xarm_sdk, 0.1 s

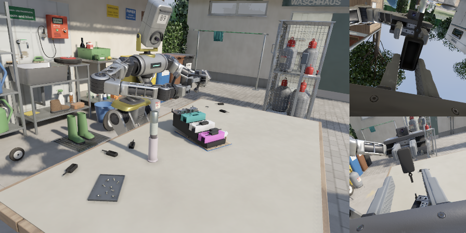R 388 -134 270, 0 100 0, 100 0 0, 45. L 387 -60 297, -1 -100 0, 100 -1 0, 25. Base. Camera 960 -1260 526, -46 83 -32, 86 50 7
right.set_servo_cartesian([388.4, -134.2, 270.2, -66.7, -89.8, -23.0])
right.set_gripper_position(345)
left.set_servo_cartesian([387.3, -60.3, 296.8, 118.1, 89.7, 27.8])
left.set_gripper_position(192)
base.move(0.0, 0.0, 0.0)

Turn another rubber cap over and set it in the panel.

right.set_servo_cartesian([387.7, -129.1, 270.2, -66.8, -89.8, -22.9])
left.set_gripper_position(115)
base.move(-0.1, 0.0, 0.0)
